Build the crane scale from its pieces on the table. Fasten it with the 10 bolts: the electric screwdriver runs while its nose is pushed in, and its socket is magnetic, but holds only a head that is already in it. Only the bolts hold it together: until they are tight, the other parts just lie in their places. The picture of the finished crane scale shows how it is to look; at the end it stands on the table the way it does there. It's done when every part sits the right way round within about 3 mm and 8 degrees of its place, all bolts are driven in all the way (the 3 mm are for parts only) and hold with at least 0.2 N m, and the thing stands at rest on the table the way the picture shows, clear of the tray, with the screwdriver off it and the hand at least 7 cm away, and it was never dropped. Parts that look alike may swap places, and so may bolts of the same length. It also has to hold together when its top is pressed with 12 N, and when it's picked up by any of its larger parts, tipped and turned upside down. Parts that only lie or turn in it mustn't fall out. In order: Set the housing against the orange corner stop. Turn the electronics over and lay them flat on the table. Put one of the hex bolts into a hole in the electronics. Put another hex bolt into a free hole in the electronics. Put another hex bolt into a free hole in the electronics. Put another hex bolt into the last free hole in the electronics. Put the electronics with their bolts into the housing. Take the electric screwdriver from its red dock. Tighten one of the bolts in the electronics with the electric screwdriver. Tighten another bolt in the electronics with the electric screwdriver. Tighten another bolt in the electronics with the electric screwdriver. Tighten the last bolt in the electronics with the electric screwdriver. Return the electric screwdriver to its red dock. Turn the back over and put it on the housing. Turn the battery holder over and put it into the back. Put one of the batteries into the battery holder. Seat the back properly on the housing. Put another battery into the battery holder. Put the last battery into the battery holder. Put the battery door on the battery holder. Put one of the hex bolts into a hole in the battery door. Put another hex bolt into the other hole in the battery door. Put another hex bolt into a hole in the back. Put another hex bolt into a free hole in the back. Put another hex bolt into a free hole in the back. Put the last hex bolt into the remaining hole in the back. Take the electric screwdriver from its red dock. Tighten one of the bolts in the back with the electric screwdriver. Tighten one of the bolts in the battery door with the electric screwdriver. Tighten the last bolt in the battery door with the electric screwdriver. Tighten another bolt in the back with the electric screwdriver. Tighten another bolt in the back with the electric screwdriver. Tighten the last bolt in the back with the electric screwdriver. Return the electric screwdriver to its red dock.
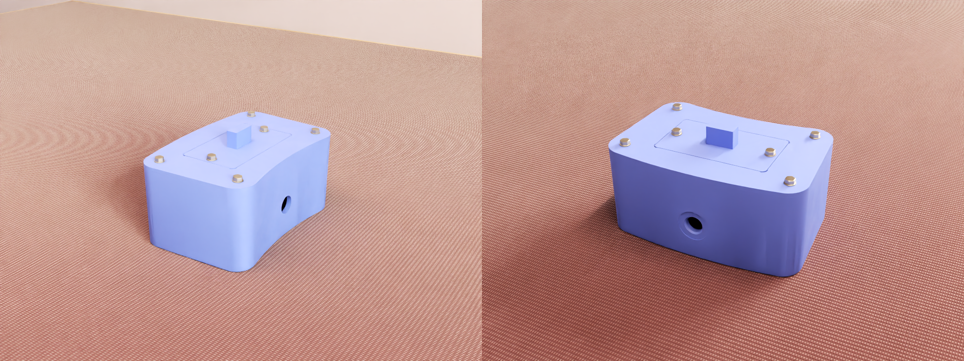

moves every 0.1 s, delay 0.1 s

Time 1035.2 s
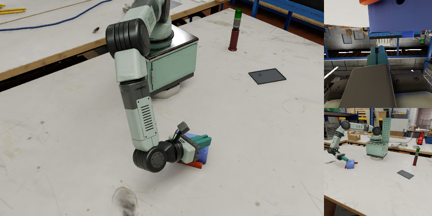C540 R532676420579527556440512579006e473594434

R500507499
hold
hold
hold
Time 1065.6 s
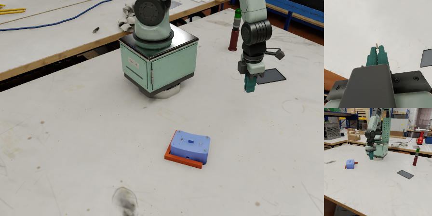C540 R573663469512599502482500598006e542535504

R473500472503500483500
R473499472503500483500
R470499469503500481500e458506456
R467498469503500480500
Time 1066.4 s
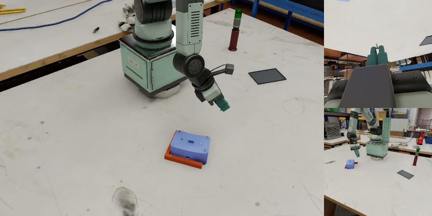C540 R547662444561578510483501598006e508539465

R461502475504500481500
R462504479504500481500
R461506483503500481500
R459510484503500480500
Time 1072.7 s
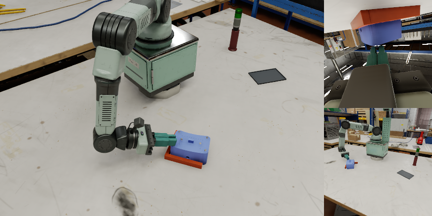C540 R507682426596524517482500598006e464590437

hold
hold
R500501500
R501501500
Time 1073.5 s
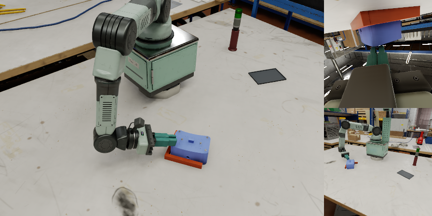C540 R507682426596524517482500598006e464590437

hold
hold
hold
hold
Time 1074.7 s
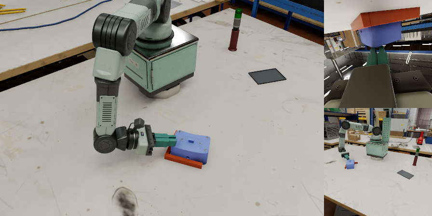C540 R507682426596524517482500598011e464591437

hold
hold
hold
hold
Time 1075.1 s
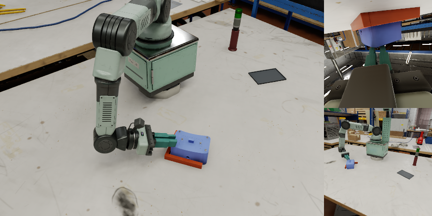C540 R507682426596524517482500598011e464591437

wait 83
R500498500
R499491500
R500481501
R502468503500498500500
R507459505499495501540
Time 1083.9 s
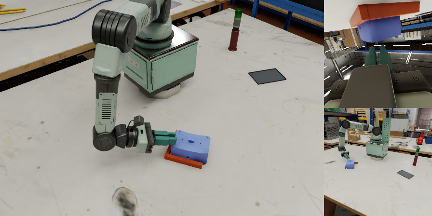C540 R507678427596524517482500598011e464587438

R513454508499492503540e523453510
R520453512499489505540
R526458516498486506540
R529464520497483507527
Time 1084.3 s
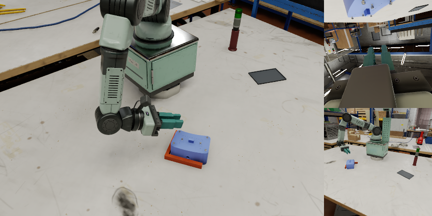C540 R512660430592528527472500596025e473568442

R529470522497482507500
R530474523497482507500
R528480524496482506500
R528481526495481506500
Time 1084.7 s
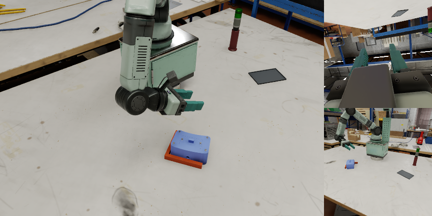C540 R524646439580539547449500586052e487552450

R528483529495482506500
R529485531495482506500
R528488532494482506500
R528490531494482505500
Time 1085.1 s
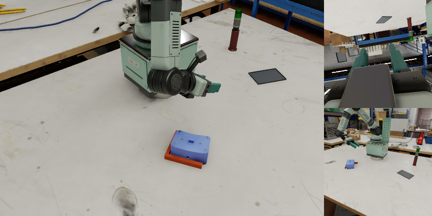C540 R537639451561549562428500570052e499542459

R526492532494482505500
R525493533493482504500
R524493534493482503500
R523493534493482503500
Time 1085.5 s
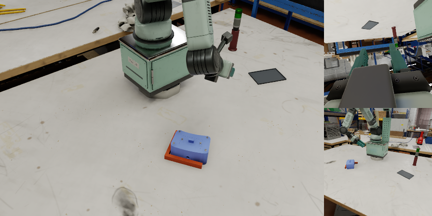C540 R548636465539559571412500548052e509535470

R523493536492482503500
R523495537492482502500
R522497539492482502500
R521498539492482502500
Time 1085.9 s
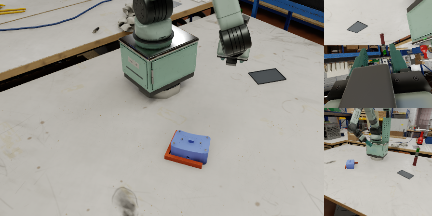C540 R558633480517568571403501523052e516530481

R522498538492482501500
R522499536492482500500
R522499536492482499500
R521499536492482499500
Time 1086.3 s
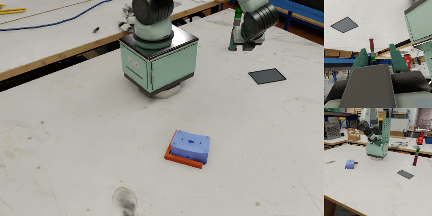C540 R567632496498577564400500497052e522528491

R521498536492482498500
R521498537492482498500
R519499537493483497500
R518499539493483497500
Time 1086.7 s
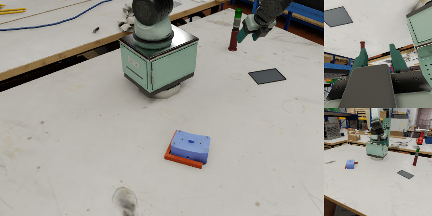C540 R576632512484584552405500470052e528527500

R517499539493482496500
R517500539493482496500
R518501539493482495500
R517502538494483495500
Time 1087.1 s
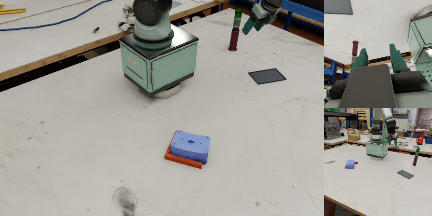C540 R583631529476590537416500446052e533528509

R515502540494482495500
R513503542494482494500
R512503542495483494500
R512502544496482493500
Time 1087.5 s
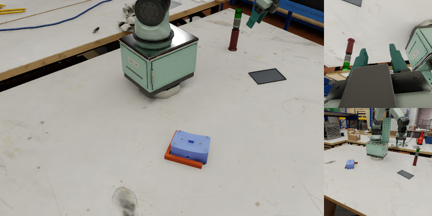C540 R590633546475594522433500426052e539530518

R511502543496482493500
R510501541496482493500
R509502543496482492500
R507502543497483492500
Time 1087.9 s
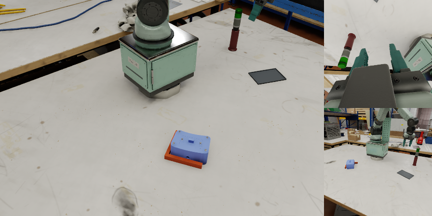C540 R595633564480598510455500411052e543533528

R504503545498482492500
R502504546498482492500
R500503548499483492500
R497504552499485493500
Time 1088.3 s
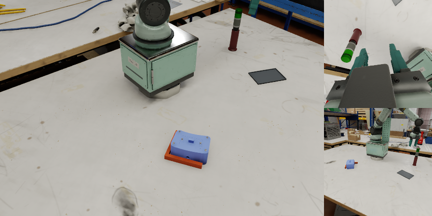C540 R597635583490599502479500402052e545536539

R494505552499488494500
R492507550500490495500
R492509542500494497500
R494510531500497499500
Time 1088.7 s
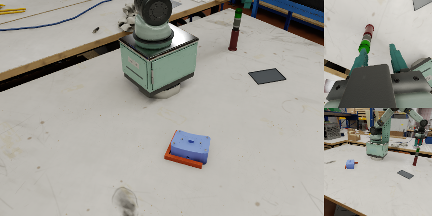C540 R594637605499600500499500400052e546540552

R497509519
R499507508
R499504503
hold
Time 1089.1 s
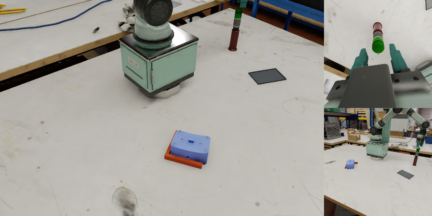C540 R593640614500600500501500400052e547544558

R500500500
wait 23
R499502500
R497507499
R495515499
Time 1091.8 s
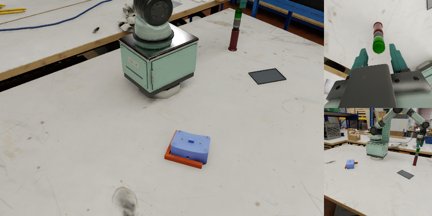C540 R592641614500600500501500400052e547544558

R497525499
R500533499
R501537499
R501535500
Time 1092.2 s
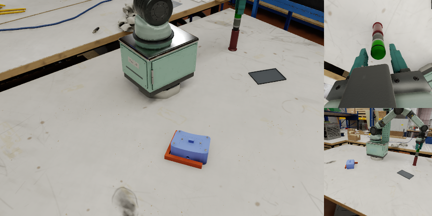C540 R591651613500600500501500400052e549548560

R500527500
R499521500
R500514500
R500510499
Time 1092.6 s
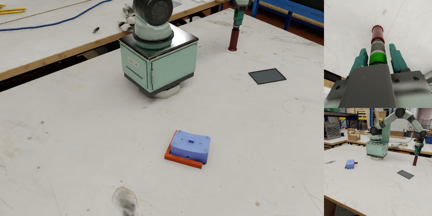C540 R591663613500600500501500400052e553554563

R500506499
R499505500
hold
hold
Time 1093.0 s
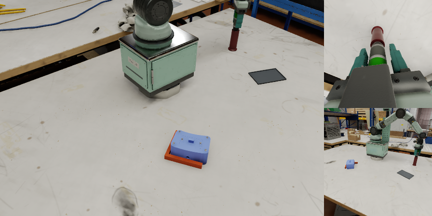C540 R591666613500600500501500400052e553555563

R500500499501500500460
R500500500501500500460
R500500500500500500460
hold
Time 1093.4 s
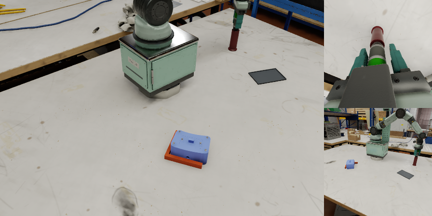C540 R591667613500600501501501400052e553555563

R500500500500500500462
hold
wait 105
R501498499
R501491499
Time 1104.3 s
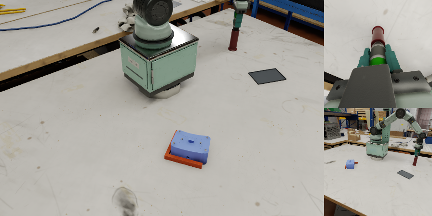C540 R591667613500600501501501400034e553555563

R501481500
R499468502
R498456502
R499447500
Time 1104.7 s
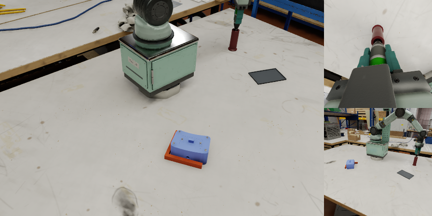C540 R591660613500600500501500400034e551552562

R500444498
R502448490
R504455479
R505469464
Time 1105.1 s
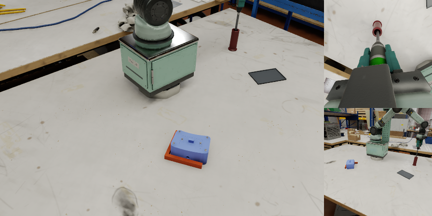C540 R591637612500600501501501400034e545541556

R506482453
R506489447
R505491444
R502494443
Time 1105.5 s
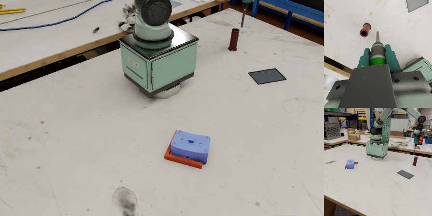C540 R593628594500600501501501400034e540533544

R499496445
R495498446
R492498446
R490497446
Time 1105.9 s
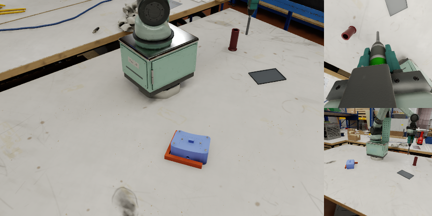C540 R593626570500600501501501400034e533527532

R489496446
R488497447
R487497449
R485499449
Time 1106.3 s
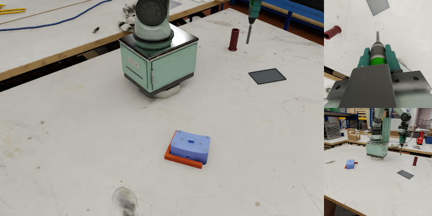C540 R589625547500600501501501400034e524522524

R483500450
R481499450
R480498448
R480498449
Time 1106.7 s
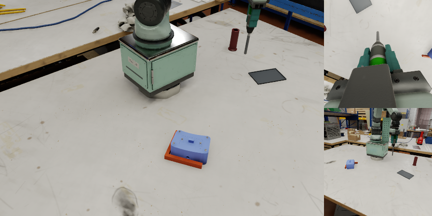C540 R581625525500600501501501400034e515519519

R481498450499500501500
R480499448
R481500449
R480502449
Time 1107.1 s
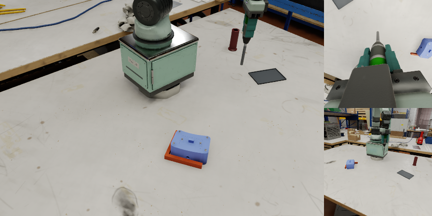C540 R573625503500600501501501400034e509517515

R481502449
R481503448
R481503448
R480504448
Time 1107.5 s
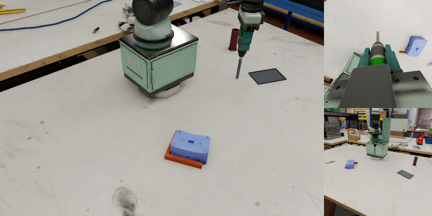C540 R565626482500600501501501400034e508517510

R480505450
R478506453
R476507455
R473509454
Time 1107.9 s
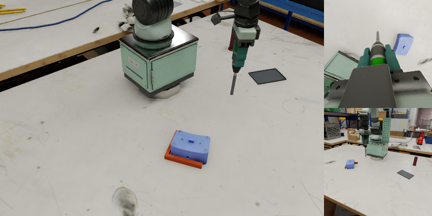C540 R556629460500600500501501400034e508519502

R471513455
R470517457
R472521462
R475524469
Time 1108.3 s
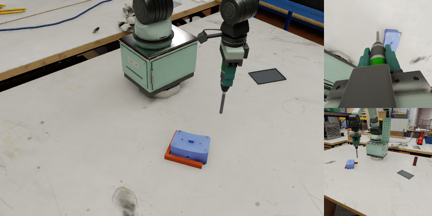C540 R544635441500600500501500400034e508523492

R482524479
R489522488
R495519494
R499513497
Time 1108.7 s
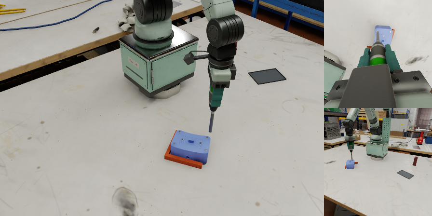C540 R536645431500600500501500400034e509528481

R500508499
R500503500
hold
hold
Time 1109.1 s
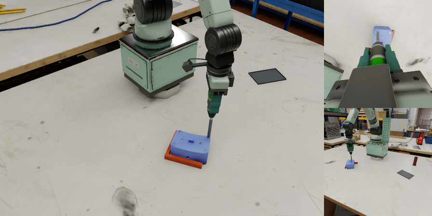C540 R535649430500600500501500400034e510530478

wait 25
R498500503
R497501506
R497503507
R499503505
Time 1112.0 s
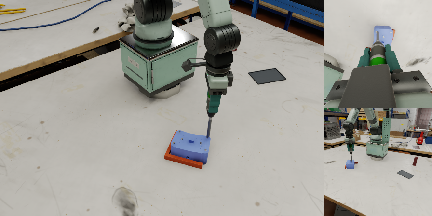C540 R535650432500600500501500400034e510529479

R500503503
R500502501
R500503500
R500503500
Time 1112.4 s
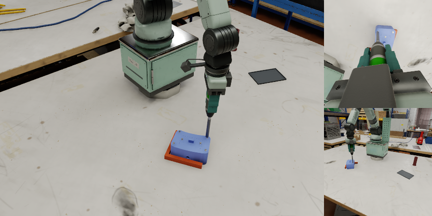C540 R534651433500600500501500400034e510530479

R501503500
R501504500
R500504500
R500504500
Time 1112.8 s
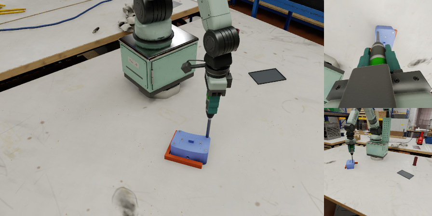C540 R535652433499600500501500400034e510530478

hold
R500504501
hold
R500503500
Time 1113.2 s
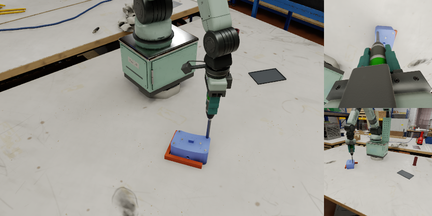C540 R535653433499600500501500400034e511530478

R500504500
R500505501
R500504501
hold
